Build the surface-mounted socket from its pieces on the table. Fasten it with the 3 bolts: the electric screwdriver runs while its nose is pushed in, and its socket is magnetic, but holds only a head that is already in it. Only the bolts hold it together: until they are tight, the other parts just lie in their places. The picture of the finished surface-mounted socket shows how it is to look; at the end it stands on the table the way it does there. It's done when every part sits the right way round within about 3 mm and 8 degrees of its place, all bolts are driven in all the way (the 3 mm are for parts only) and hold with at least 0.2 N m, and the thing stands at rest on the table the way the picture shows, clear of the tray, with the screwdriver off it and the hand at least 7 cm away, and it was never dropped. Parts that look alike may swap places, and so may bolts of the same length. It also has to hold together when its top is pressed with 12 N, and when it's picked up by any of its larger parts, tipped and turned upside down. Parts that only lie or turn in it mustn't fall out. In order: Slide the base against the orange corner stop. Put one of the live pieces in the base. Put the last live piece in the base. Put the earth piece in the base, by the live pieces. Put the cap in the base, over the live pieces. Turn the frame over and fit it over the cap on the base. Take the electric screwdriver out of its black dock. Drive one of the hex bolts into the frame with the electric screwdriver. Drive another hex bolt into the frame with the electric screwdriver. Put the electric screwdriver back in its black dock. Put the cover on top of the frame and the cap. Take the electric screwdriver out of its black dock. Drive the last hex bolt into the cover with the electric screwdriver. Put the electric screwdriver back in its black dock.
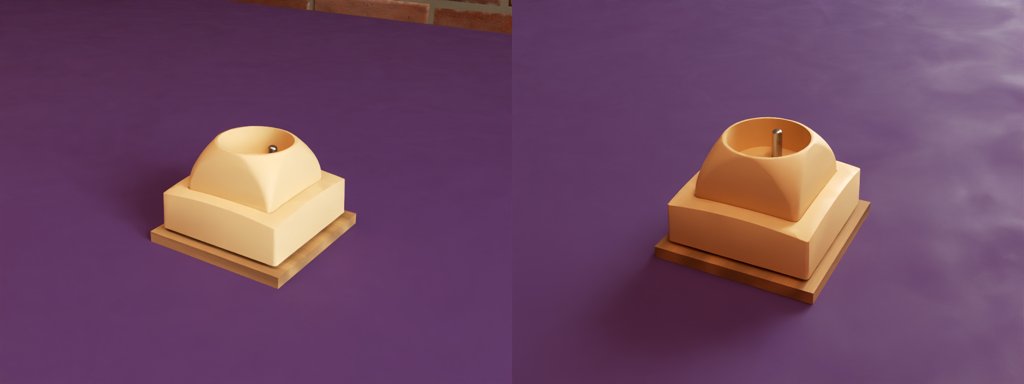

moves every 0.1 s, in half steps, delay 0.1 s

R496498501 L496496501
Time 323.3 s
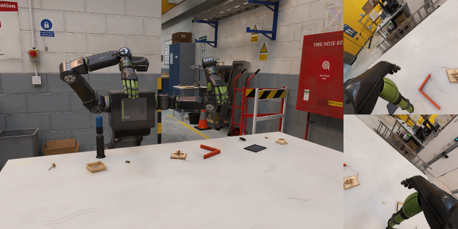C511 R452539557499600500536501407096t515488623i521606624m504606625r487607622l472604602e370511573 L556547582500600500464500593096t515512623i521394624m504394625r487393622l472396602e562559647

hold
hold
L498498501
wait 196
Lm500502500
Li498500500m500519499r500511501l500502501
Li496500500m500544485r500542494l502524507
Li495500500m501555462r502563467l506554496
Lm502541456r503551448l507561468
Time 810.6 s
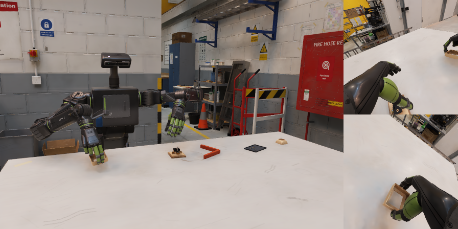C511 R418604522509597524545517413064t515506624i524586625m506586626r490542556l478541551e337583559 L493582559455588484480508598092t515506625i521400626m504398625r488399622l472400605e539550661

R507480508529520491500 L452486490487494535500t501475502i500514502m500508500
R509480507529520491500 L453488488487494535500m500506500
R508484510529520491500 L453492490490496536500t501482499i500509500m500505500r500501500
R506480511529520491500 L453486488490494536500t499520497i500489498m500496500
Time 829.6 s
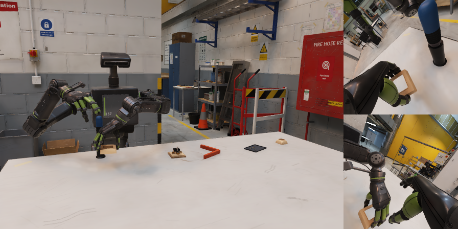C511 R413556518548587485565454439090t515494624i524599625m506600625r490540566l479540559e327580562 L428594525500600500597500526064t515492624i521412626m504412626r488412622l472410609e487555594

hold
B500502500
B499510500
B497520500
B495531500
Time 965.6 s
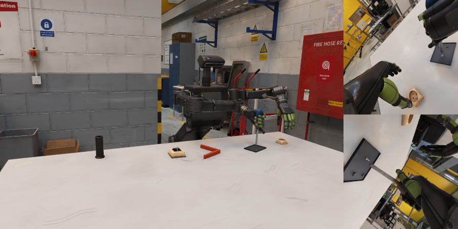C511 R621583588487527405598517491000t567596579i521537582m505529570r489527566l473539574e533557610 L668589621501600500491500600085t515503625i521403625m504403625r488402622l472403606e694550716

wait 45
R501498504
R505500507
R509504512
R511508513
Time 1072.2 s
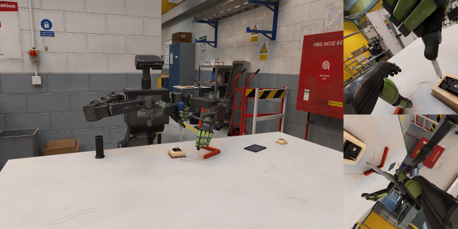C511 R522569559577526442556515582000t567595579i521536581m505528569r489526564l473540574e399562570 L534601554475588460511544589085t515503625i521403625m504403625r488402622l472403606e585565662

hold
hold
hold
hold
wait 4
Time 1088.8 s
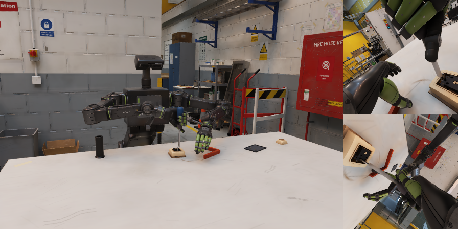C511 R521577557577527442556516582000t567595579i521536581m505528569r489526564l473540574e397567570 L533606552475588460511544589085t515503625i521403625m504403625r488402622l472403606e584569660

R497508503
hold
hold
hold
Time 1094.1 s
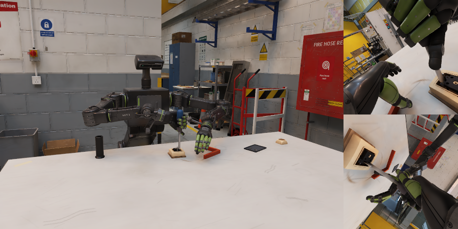C511 R521579557577527443556515582000t567595579i521536581m505528569r489526564l473540574e397568570 L533606552475588460511544589085t515503625i521403625m504403625r488402622l472403606e584569660

R500498504
hold
R498498505
R495498504
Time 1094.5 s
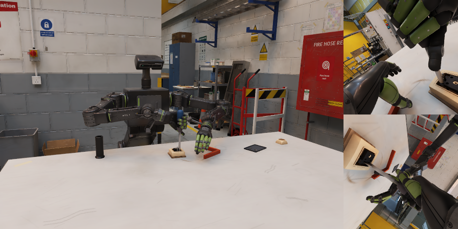C511 R521579557577527442556515582000t567595579i521536581m505528569r489526564l473540574e397568570 L533606552475588460511544589085t515503625i521403625m504403625r488402622l472403606e584569660

hold
R494498502
R496498500
R497498499
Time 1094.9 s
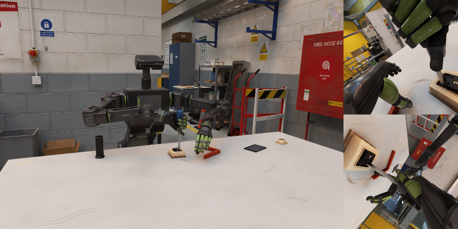C511 R521580557577526442556515582000t567595579i521536581m505528569r489526564l473540574e396569571 L533606552475588460511544589085t515503625i521403625m504403625r488402622l472403606e584569660

R499498498
R501500502
hold
R500498504
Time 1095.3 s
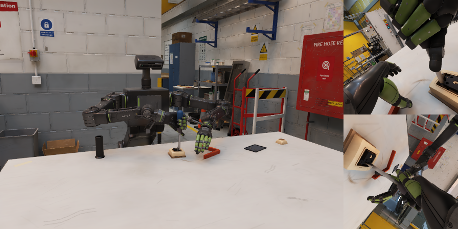C511 R521580557577527442556515582000t567595579i521536581m505528569r489526564l473540574e397569571 L533606552475588460511544589085t515503625i521403625m504403625r488402622l472403606e584569660

hold
R497498503
hold
R496498501
R496498501
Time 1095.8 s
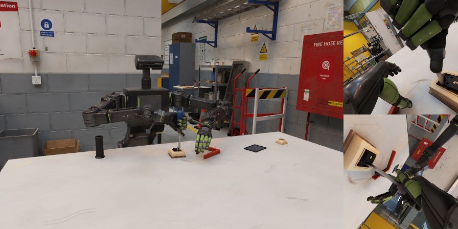C511 R521580557577526442556515582000t567595579i521536581m505528569r489526564l473540574e397569571 L533606552475588460511544589085t515503625i521403625m504403625r488402622l472403606e584569660

R496500501
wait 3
R499498503
hold
hold
Re527608520
hold
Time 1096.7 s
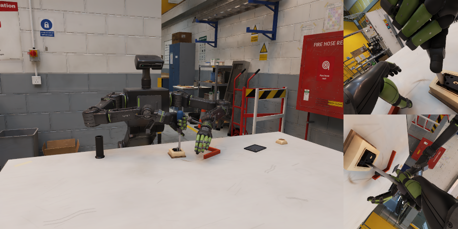C511 R521580558578527443555515582000t567595579i521536581m505528569r489526564l473540574e399576572 L533606552475588460511544589085t515503625i521403625m504403625r488402622l472403606e584569660

hold
R497498497m500501494
R498496501
hold
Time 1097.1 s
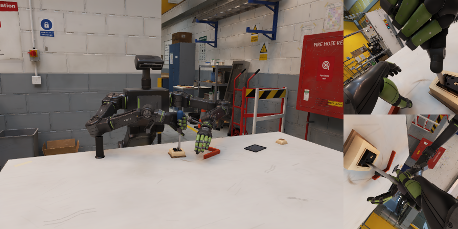C511 R521580557577527443556515582000t567595579i521536581m505528569r489526564l473540574e400582573 L533606553475588460511544589085t515503625i521403625m504403625r488402622l472403606e584569660

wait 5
R498498501
R498504501
R498508501
R498514501
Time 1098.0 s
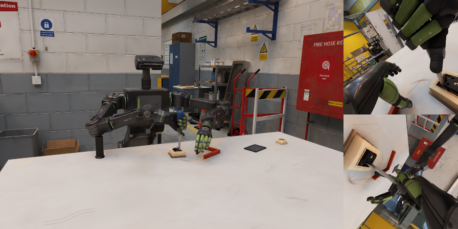C511 R521580558577527443556515582000t567595579i521536581m505528569r489526564l473540574e400583573 L533606553475588460511544589085t515503625i521403625m504403625r488402622l472403606e584569660

R498518501
R498522501
R498524501
R498528501
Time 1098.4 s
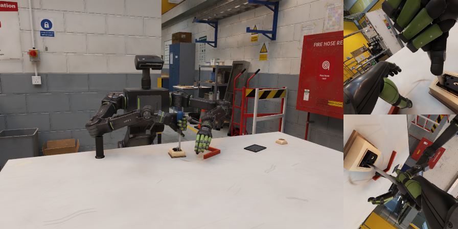C511 R521581558577526443556514582000t567595579i521536581m505528569r489526564l473539574e400583573 L533606553476588460511544589085t515503625i521403625m504403625r488402622l472403606e584569660

R496530501r500502494
R496532501
hold
R496534501i501499494m500501494l500500497
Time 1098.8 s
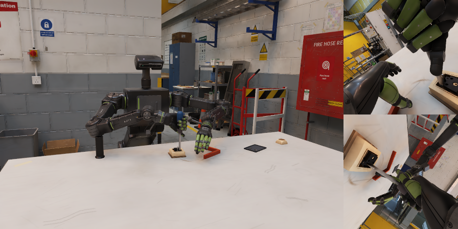C511 R521581558577527443556514582000t567595579i521535581m505528569r489526564l473539574e400583573 L533606553476588460511544589085t515503625i521403625m504403625r488402622l472403606e584569660

hold
hold
hold
hold
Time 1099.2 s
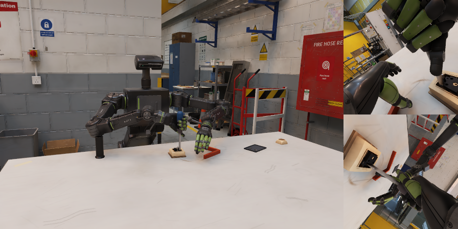C511 R521581558577527443556514582000t567595579i521535581m505528569r489526564l473539574e400583573 L533606553476588460511544589085t515503625i521403625m504403625r488402622l472403606e584569660

hold
hold
hold
hold
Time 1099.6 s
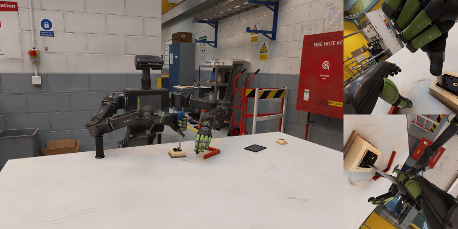C511 R521581558577527443556514582000t567595579i521535581m505528568r489526564l473539574e400583573 L533606553476588460511544589085t515503625i521403625m504403625r488402622l472403606e584569660

hold
R497534499r500502494
hold
hold
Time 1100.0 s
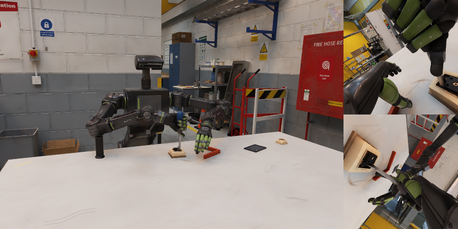C511 R521581558577527443556514582000t567595579i521535581m505528568r489526564l473539574e401583573 L533606553476588460511544589085t515503625i521403625m504403625r488402622l472403606e584569660

R496534500
hold
hold
R496536500
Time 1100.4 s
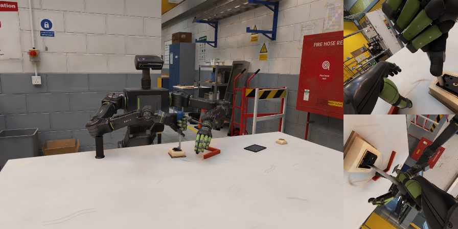C511 R521581558577527443556513582000t567595579i521535581m505528568r489526564l473539574e400584573 L533606553476588460511544589085t515503625i521403625m504403625r488402622l472403606e584569660

hold
hold
hold
hold
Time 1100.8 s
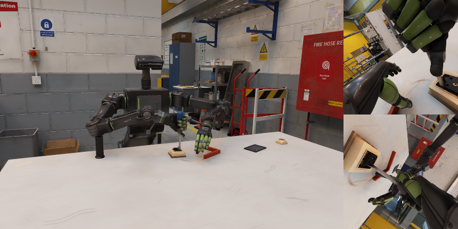C511 R521581558577527443556513582000t567595579i521535581m505528568r489526564l473539574e400584573 L533606553476588460511544589085t515503625i521403625m504403625r488402622l472403606e584569660

Rm501501494
hold
hold
hold
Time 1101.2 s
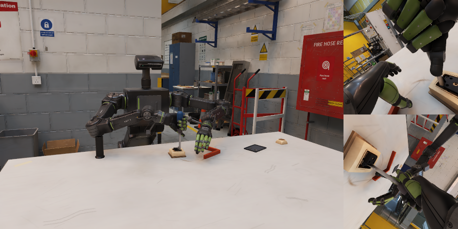C511 R521581558577527443556513582000t567595579i521535581m505528568r489526564l473539574e400584573 L533606553476588460511544589085t515503625i521403625m504403625r488402622l472403606e584569660

hold
hold
hold
hold
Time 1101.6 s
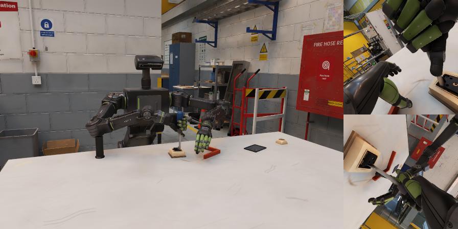C511 R521581558577527443556513582000t567595579i521535581m505528568r489526564l473539574e400584573 L533606553476588460511544589085t515503625i521403625m504403625r488402622l472403606e584569660

hold
hold
hold
hold
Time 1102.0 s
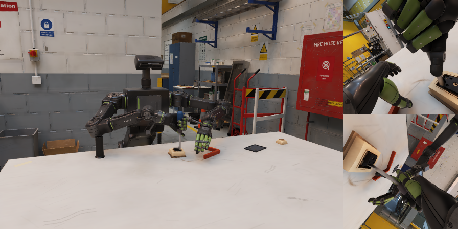C511 R521581558577527443556513582000t567595579i521535581m505528568r489526564l473539574e400584573 L533606553476588460511544589085t515503625i521403625m504403625r488402622l472403606e584569660

hold
hold
R497534499
hold
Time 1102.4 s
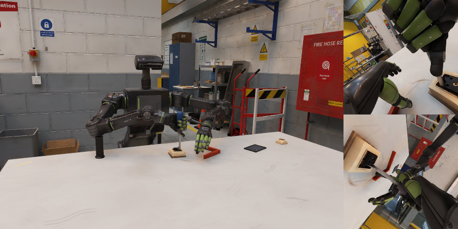C511 R521581558577527443556513582000t567595579i521535581m505528568r489526564l473539574e400584573 L533606553476588460511544589085t515503625i521403625m504403625r488402622l472403606e584569660

hold
R496534500
hold
hold
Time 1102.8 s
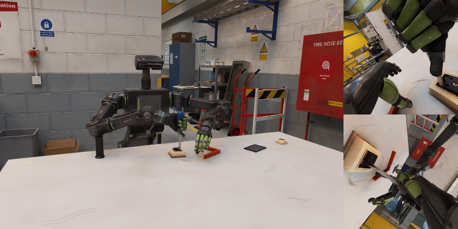C511 R521581558577527443556513582000t567595579i521535581m505528568r489526564l473539574e400584573 L533606553476588460511544589085t515503625i521403625m504403625r488402622l472403606e584569660

Re497528510
hold
hold
hold
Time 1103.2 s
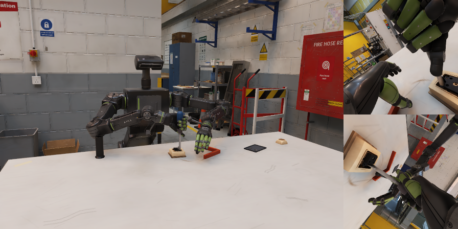C511 R521581558577527443556513582000t567595579i521535581m505528568r489526563l473539574e401585574 L533606553476588460511544589085t515503625i521403625m504403625r488402622l472403606e584569660

hold
hold
hold
hold
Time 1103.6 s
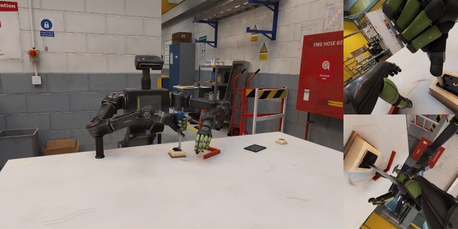C511 R521581558577527443556513582000t567595579i521535581m505528568r489526563l473539574e401585574 L533606553476588460511544589085t515503625i521403625m504403625r488402622l472403606e584569660

hold
hold
hold
hold
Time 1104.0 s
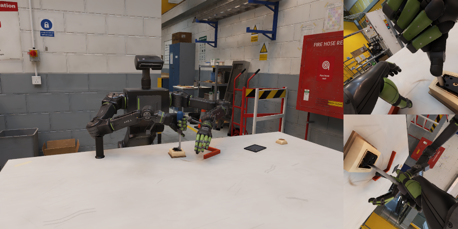C511 R521581558577527443556513582000t567595579i521535581m505528568r488526563l473539574e401585574 L533606553476588460511544589085t515503625i521403625m504403625r488402622l472403606e584569660

hold
hold
hold
hold
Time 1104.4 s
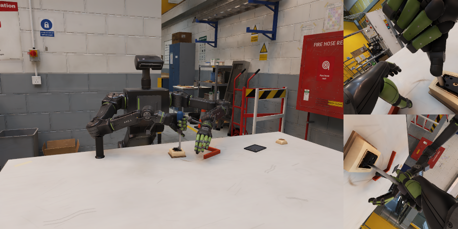C511 R521582558577527443556513582000t567595579i521535581m505528568r488526563l473539574e401585574 L533606553476588460511544589085t515503625i521403625m504403625r488402622l472403606e584569660

hold
hold
hold
hold
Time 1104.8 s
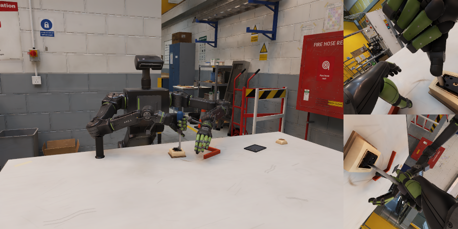C511 R521582558577527443556513582000t567595579i521535581m505528568r488526563l473539574e401585574 L533606553476588460511544589085t515503625i521403625m504403625r488402622l472403606e584569660

hold
hold
hold
hold
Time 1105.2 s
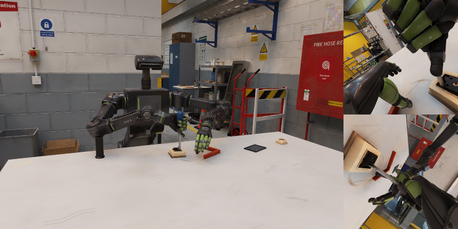C511 R521582558577527443556513582000t567595579i521535581m505528568r488526563l473539574e401585574 L533606553476588460511544589085t515503625i521403625m504403625r488402622l472403606e584569660

hold
hold
Re501538515
hold
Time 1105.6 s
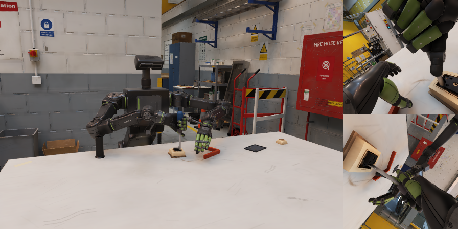C511 R521582558577527443556514582000t567595579i521535581m505528568r488526563l473539574e402587574 L533606553476588460511544589085t515503625i521403625m504403625r488402622l472403606e584569660

hold
Rm500501494
hold
hold
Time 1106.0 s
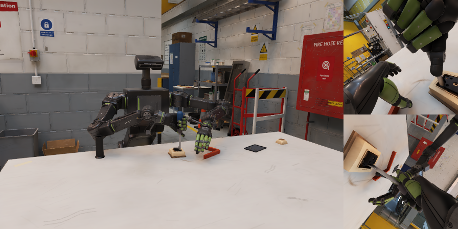C511 R521582558577527443556514582000t567595579i521535581m505528568r488525563l473539574e402588575 L533606553476588460511544589085t515503625i521403625m504403625r488402622l472403606e584569660

hold
hold
hold
hold
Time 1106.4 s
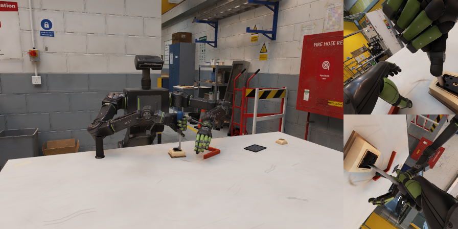C511 R521582558577527443556514582000t567595579i521535581m505528568r488525563l473539574e402588575 L533606553476588460511544589085t515503625i521403625m504403625r488402622l472403606e584569660

hold
hold
R497528499
R496524501
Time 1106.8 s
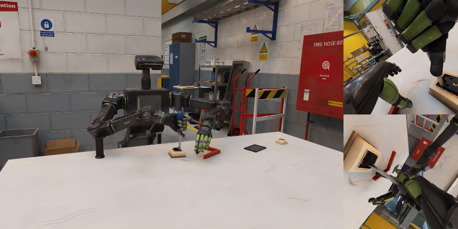C511 R521582558577527443556514582000t567595579i521535581m505528568r488525563l473539574e402588575 L533606553476588460511544589085t515503625i521403625m504403625r488402622l472403606e584569660

R496516501
R496510500
R496502500
R496496500
